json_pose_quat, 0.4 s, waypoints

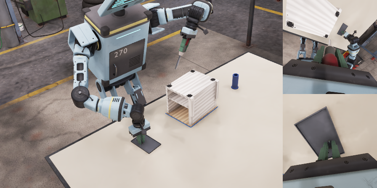R 499 -227 15, 0 0 -100, -6 -100 -1, 13. L 430 158 416, -2 -47 -88, 35 -83 43, 36. Base. Camera 1652 -917 1272, -69 44 -57, 59 80 -10
{"right": {"position": [0.499, -0.227, 0.015], "rotation": [0.003, -1.000, 0.031, -0.002], "gripper": 0.013}, "left": {"position": [0.430, 0.158, 0.416], "rotation": [0.236, 0.955, 0.170, -0.052], "gripper": 0.036}, "base": [0.000, 0.000, 0.000]}

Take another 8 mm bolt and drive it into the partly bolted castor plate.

{"right": {"position": [0.499, -0.228, 0.014], "gripper": 0.000}, "left": {"position": [0.430, 0.158, 0.417], "gripper": 0.026}}
